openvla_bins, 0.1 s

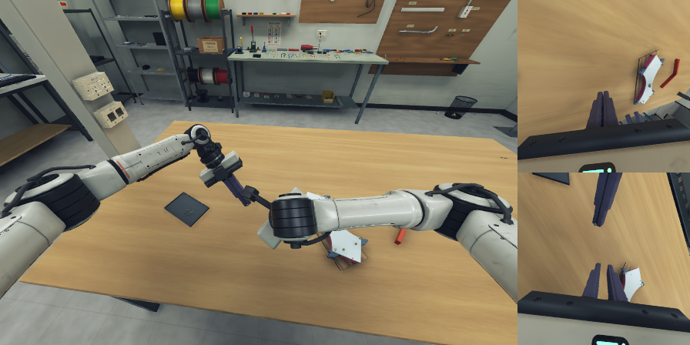R 59 131 512, 3 24 97, 65 -74 16, 16. L -43 97 591, 52 77 37, 85 -52 -10, 2. Base. Head 0 44. Camera 570, 0 -72 -69

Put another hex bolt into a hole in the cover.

116 125 135 138 129 139 32 135 130 128 122 125 124 1 128 128 128 128 128
